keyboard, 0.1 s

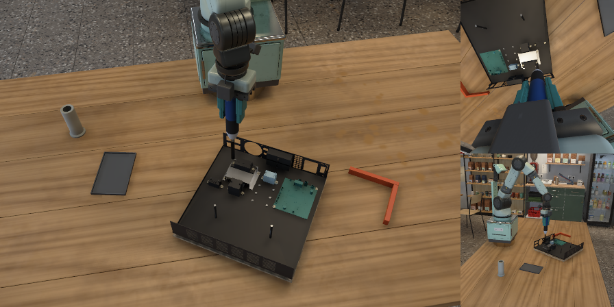R -10 658 677, -2 100 -3, -92 -1 40, 32. Camera 892, -2 76 64, 100 2 0

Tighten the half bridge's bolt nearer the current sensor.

> f2 x10
